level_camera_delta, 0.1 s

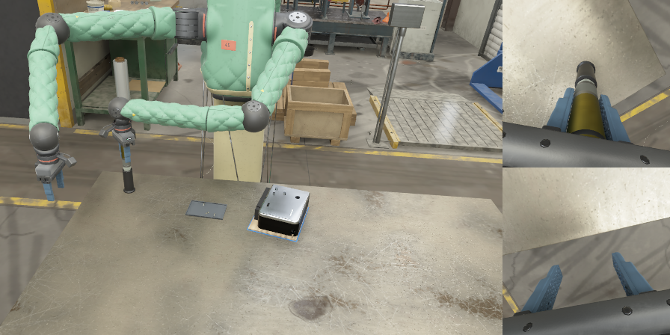R -621 868 1241, -1 100 0, -5 0 -100, 70. L -453 881 1515, 0 100 0, -60 0 80, 34. Base. Camera 1041, 3 51 86, 100 -5 0

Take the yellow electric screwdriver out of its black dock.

R500500500 L500503500500500500466 B500500500
